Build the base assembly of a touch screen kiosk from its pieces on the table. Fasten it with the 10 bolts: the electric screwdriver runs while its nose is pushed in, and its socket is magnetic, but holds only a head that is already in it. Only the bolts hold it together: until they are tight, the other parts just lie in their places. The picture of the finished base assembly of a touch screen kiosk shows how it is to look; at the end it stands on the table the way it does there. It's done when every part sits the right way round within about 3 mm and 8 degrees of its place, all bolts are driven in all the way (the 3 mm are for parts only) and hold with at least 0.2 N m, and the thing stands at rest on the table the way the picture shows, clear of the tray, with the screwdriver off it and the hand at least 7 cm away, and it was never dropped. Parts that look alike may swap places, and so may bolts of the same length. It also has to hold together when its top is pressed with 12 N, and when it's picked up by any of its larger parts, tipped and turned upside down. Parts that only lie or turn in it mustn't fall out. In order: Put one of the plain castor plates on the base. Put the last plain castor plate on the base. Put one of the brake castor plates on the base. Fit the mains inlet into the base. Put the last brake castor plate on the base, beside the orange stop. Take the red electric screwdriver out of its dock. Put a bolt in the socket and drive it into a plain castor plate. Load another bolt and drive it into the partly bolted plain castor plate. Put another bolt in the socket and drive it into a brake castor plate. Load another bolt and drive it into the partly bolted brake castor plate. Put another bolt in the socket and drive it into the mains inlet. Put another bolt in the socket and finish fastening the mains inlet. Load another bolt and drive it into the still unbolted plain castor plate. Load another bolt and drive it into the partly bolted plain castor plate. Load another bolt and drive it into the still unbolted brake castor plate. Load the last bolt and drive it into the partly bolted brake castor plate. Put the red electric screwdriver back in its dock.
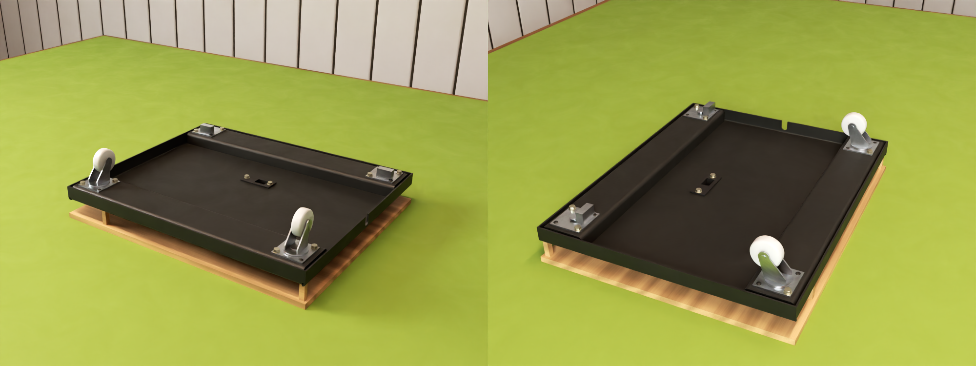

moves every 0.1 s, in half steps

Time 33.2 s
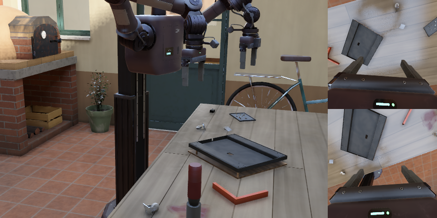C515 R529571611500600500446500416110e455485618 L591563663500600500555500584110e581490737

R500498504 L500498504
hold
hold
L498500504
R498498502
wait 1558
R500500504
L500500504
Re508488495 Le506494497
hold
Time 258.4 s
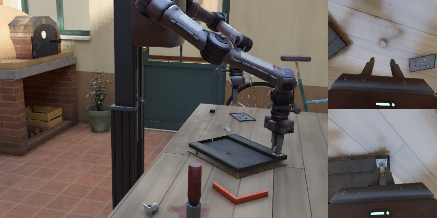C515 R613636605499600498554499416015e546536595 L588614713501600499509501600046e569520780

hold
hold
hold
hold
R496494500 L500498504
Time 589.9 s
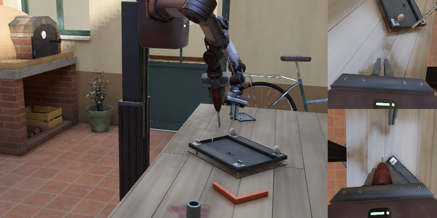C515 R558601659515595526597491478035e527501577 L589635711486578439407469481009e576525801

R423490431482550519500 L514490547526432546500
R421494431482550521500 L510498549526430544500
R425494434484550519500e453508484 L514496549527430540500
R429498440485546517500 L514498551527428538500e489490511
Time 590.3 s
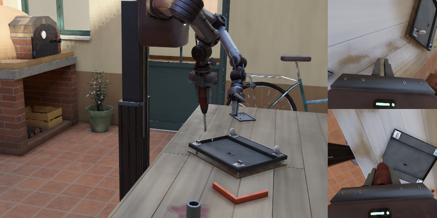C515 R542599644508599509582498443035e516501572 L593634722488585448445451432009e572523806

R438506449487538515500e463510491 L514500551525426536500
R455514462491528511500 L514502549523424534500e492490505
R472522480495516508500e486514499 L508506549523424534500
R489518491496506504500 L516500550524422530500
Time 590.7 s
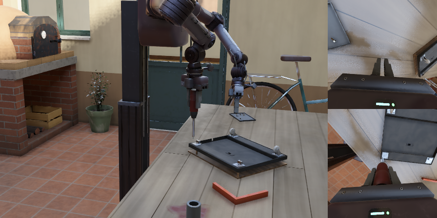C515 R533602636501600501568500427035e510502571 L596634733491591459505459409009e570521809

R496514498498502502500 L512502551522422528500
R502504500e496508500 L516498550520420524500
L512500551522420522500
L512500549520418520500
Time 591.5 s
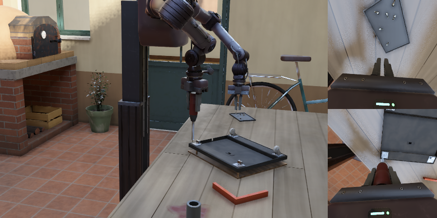C515 R532604635500600500568500426035e510505571 L602636756498598481597497478009e565520813

L514514551515416507500
L514516547516418505500
L508522543514426505500
L509524537512438503500
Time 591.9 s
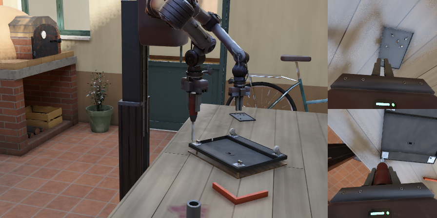C515 R532605635500600500568500426035e510505571 L605640767502600492593501538009e565521812

L506526527508456503500
L503526516506472501500
L499522506504486500500
L498514502
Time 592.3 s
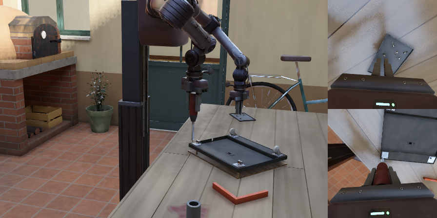C515 R532605635500600500568500426035e510505571 L607646771502600497581500559009e565525810

hold
hold
L498498500
hold
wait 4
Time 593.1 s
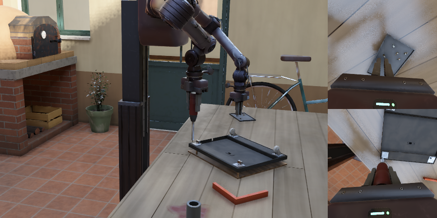C515 R532605635500600500568500426035e510505571 L607647771501600497581500559009e566525810

hold
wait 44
R500500500 L500500500500492500500
R500504500 L500500502500484500500
R500504500 L500500504500476500500
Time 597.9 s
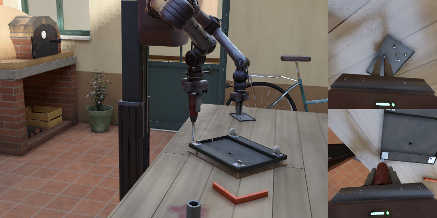C515 R533605635500600500568500426035e510505571 L607647771501600498576501565009e566526809

R498502500 L501500506500470498500
R498502500 L501500506500466498500
L502500504500466500500
R498500500 L502500504500466500500e506502497
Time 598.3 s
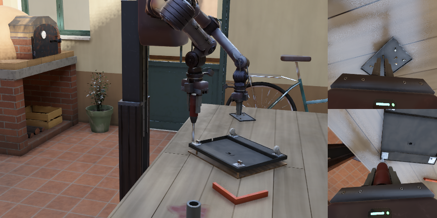C515 R533606635500600500568500426035e511505571 L607647772502600498557500582009e565526810

L502502504500468500500
R500498502 L502504504500478500500
R498496502 L498510502500486500500
R496498502 L498512500
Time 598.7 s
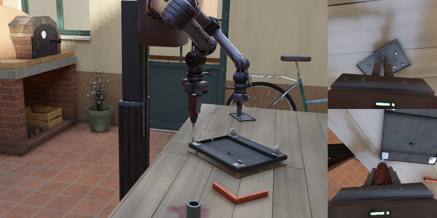C515 R533606636500600500568500426035e511506572 L608649773503600498543500590009e565527809

R494498499 L498508498
R496498498 L498506498
R498498496
R500498498 L498502500
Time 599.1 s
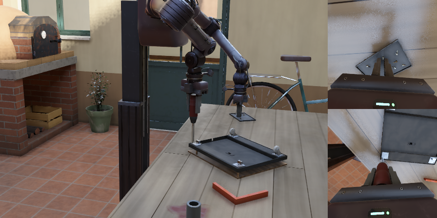C515 R533606635501600501568500426035e510506571 L608650773503600499543500590009e565528809

R502498500
R502500502
R500498504
R494496503
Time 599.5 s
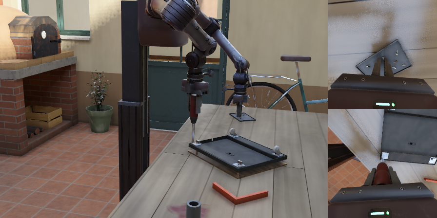C515 R533607636500600500568500426035e511506572 L608650773503600499543500590009e565528809

R492496501
R494498498
R498498496
R502498496
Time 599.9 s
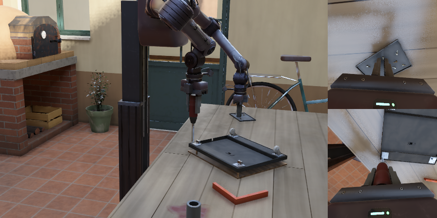C515 R532606635501600501568500426035e510506571 L608650773503600499543500590009e565528809

R504498498
R502498502
R498500502
R496500502
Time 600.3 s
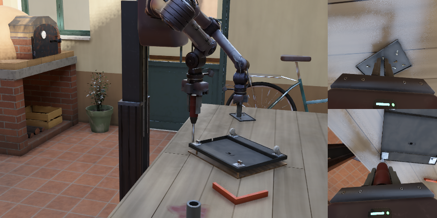C515 R533607635500600500568500426035e511506572 L608650773503600499543500590009e565528809

hold
R498498502
hold
hold
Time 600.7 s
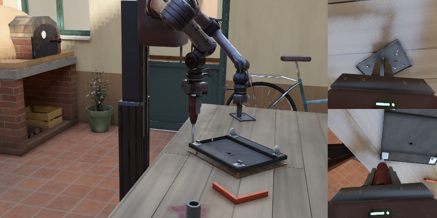C515 R533607636500600500568500426035e511506572 L608650773503600499543500590009e565528809

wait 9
L498502500500500500503
R498500500 L498502500500500500503
L498502500500500500503
R498504500 L498502500500500500495
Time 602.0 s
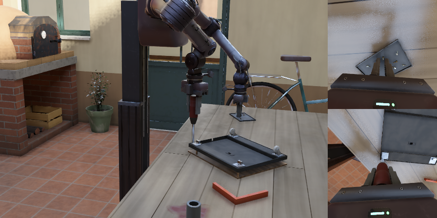C515 R533607635500600500568500426035e511506572 L608650772502600499543500590012e565528808

R498506500
R498508500
R498510500
hold
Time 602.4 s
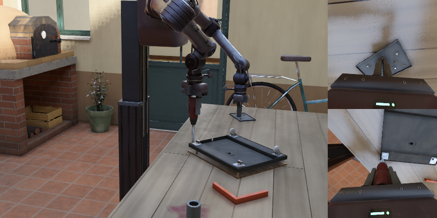C515 R533608636500600500568500426035e511507572 L608650772502600499543500590004e566528808

hold
L498502500500500500495
R498506500
hold
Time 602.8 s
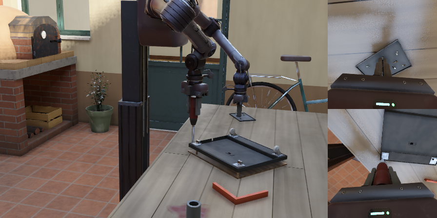C515 R533609636500600500568500426035e511507572 L608650773502600499543500590002e566528808

hold
L498502500
R498506500
hold
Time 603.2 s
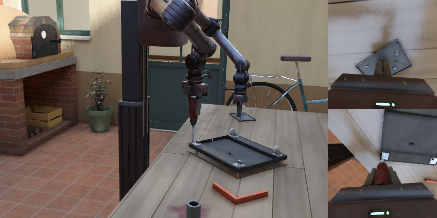C515 R533609636500600500568500426035e512507572 L608650773502600499543500590002e566528808

hold
hold
hold
R498506500
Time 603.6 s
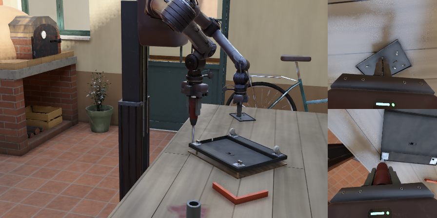C515 R533609636500600500568500426035e512507572 L608650773502600499543500590002e566528808

hold
R498506500
hold
hold
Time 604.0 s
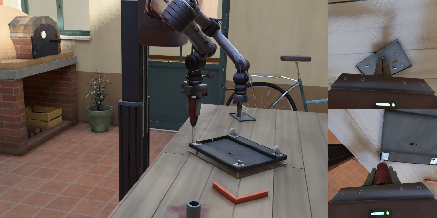C515 R533609636500600500568500427035e512507572 L608650773502600499543500590002e566528808

hold
hold
hold
R498506500
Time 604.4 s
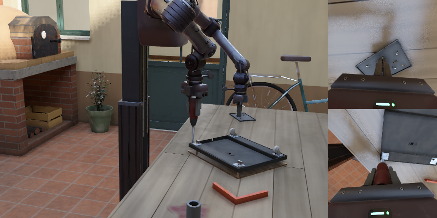C515 R533609636500600500568500427035e512507572 L608650773502600499543500590002e566528808

hold
hold
hold
hold
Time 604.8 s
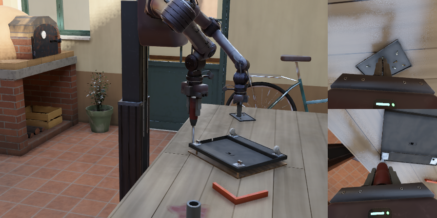C515 R533609636500600500568500427035e512507572 L608650773502600499543500590002e566528808

hold
R498506500
hold
hold
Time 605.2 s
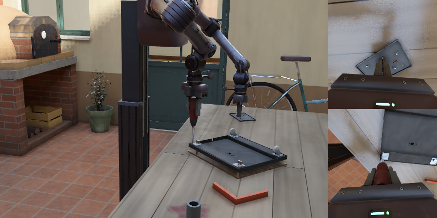C515 R533609636500600500568500427035e512507572 L608650773502600499543500590002e566528808

hold
hold
hold
hold
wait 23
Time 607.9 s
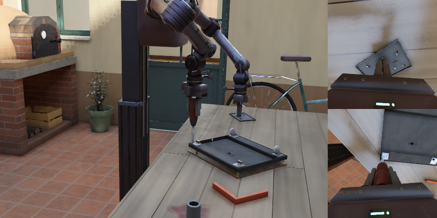C515 R533609636500600500568500427035e512507572 L608650773502600499543500590002e566528808

hold
hold
hold
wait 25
R498504500 L498498500
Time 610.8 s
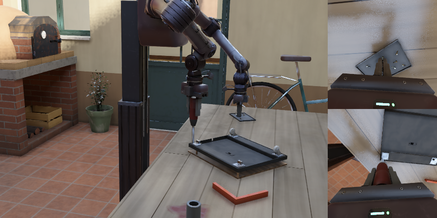C515 R533609636500600500568500427035e512507572 L608650773502600499543500590002e566528808

R498502500 L498490500
R498496500 L498478496498506498500
R498490500 L497466490498516496500
R502484502 L492462477497534492500
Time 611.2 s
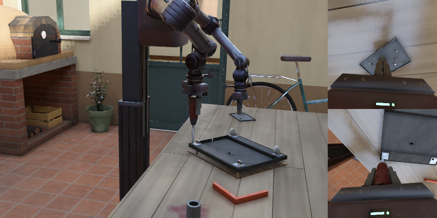C515 R533608636500600500568500426035e511507572 L608645771504600497551500586002e564526811

R507476507502500500500 L485462463495554490500
R517472513504500502500 L482470450493570485500
R526474520506500504500 L481478442493578483500
R540480527508500505500 L477484438494582481500
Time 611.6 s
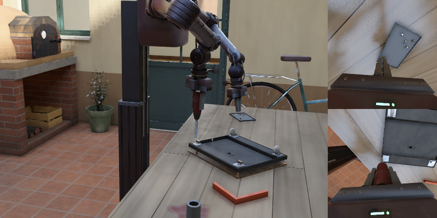C515 R538603639498600504568504426035e515505573 L604639759512599488588495547002e562521814

R551484532512500505500 L477486438494584479500
R557488537513500507500e554492521 L477492440496586476500e502496498
R563492543513500509500 L479494440498584472500
R568494548513500509500 L479496438501582470500
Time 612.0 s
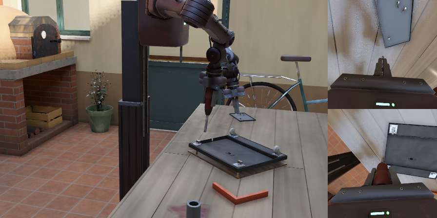C515 R552601648491599513567516427035e527504577 L600637746519595477596477486002e562520814

R568494548513500507500 L477496440503582470500
R566494546513500507500 L477496442503582466500
R564494546513502509500 L477496442503580464500
R567492544515500509500 L477498442505578460500
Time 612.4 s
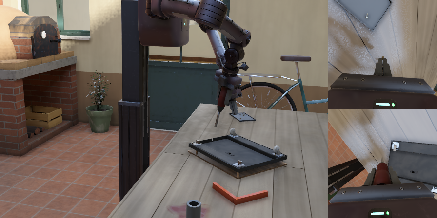C515 R567600659484596523565528429035e539506584 L595637733525590466562458434002e562523813

R569490542515500507500e549502540 L477498438508576456500e513518483
R569492542513500507500 L477498438510576455500
R569494544513500507500 L477498438512574455500
R562494545513500507500 L477500438512572453500
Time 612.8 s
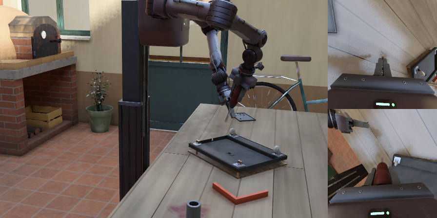C515 R582599668477592533563540433035e549507594 L591636719532584456500453412002e565527809

R558494547513502507500 L479500440514572449500
R549498542511502507500 L477504440516570447500
R539504533510500505500 L475506440517566445500e524536456
R528508524506500502500 L477508442514562447500
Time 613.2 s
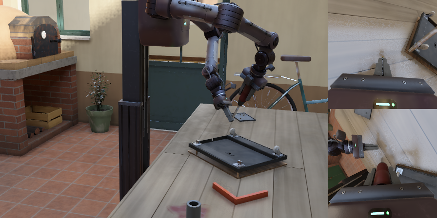C515 R593600677473587541561548437035e557510605 L586638706539575447441476423002e569535802

R516510519504500502500 L478506446514556451500
R507510513 L481504458511544461500
R500508504 L486502473508530475500
R494504499 L491500485505516486500
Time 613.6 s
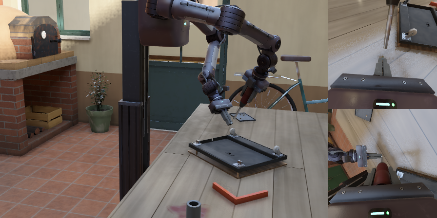C515 R595602680472587542560549437035e559512609 L583639698541569441418499443002e572540794

hold
hold
R498496500
hold
hold
